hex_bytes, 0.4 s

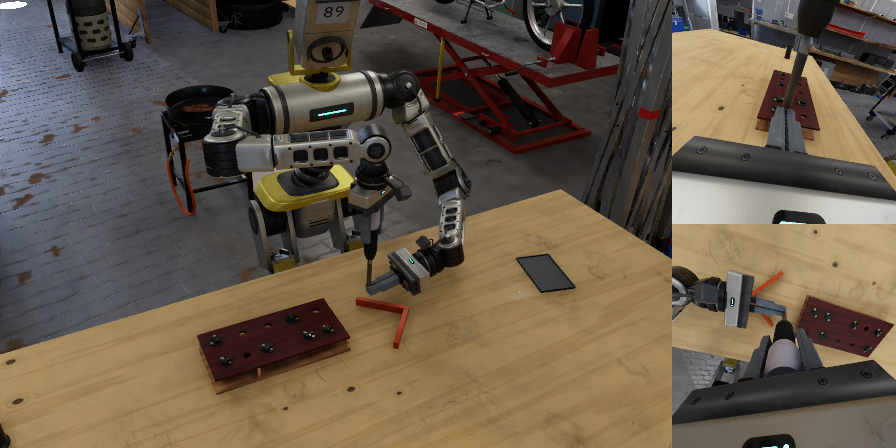R 78 757 1121, 1 100 -1, -58 0 -82, 34. L 86 912 1126, -89 20 -42, -43 -1 90, 2. Base. Camera 1794, 0 55 84, 100 0 0

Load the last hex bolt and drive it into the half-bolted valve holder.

800800800800800800C6B8378097EA800800800FFF800800800
